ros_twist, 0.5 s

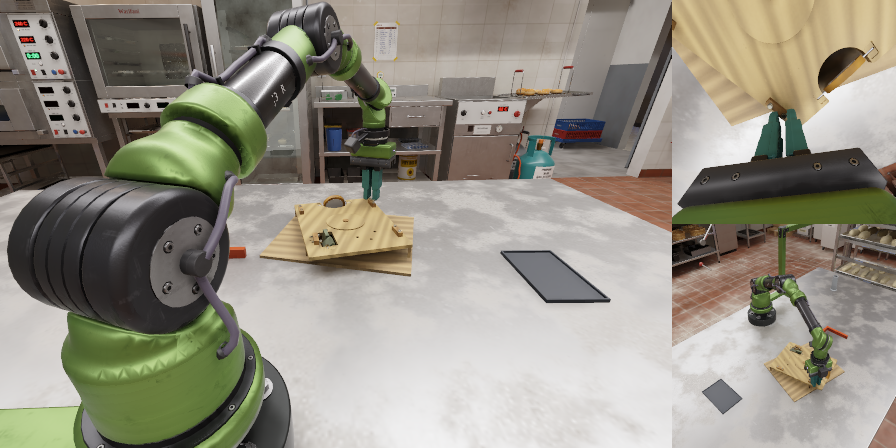R 537 -229 58, 0 0 -100, 46 89 0, 11. Camera -174 -122 314, 90 -2 -43, -3 -100 -1

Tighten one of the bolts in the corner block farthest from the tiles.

twist: {linear: {x: 0.001, y: 0.009, z: -0.002}, angular: {x: -0.01, y: 0.01, z: 1.48}}
gripper: {position: 0.011}
